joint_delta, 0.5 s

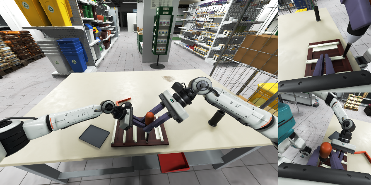R joints 55 48 -51 112 -72 72 -47, 386 -49 183, -14 75 -64, 98 18 0, 36. L joints 67 28 -88 86 -74 43 -51, 469 -68 38, -3 -74 -67, -100 3 0, 8. Torso joints 317. Base. Head -4 38. Camera 155 -6 539, 79 -6 -61, -7 -100 0

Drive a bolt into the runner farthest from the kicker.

R512498503504501507514490 L498499499499499499499501 B500500500
